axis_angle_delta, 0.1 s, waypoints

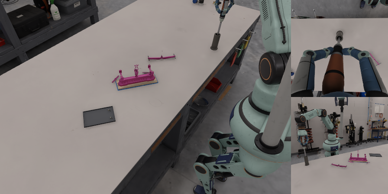R 374 -467 248, -1 -2 -100, 50 86 -3, 22, tips 0 -25 145, 14 7 144, -14 6 144. Base. Camera -13 787 836, 42 -55 -73, -80 -60 -1

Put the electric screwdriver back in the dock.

position: 0.0 0.0 -0.4; rotation: -0.99 0.02 0.11 0.1; gripper: 0.7; thumb: 0.0 3.0 -1.7; index: -2.4 -2.0 -2.0; middle: 2.2 -2.0 -1.9
base: 0.0 0.0 0.0
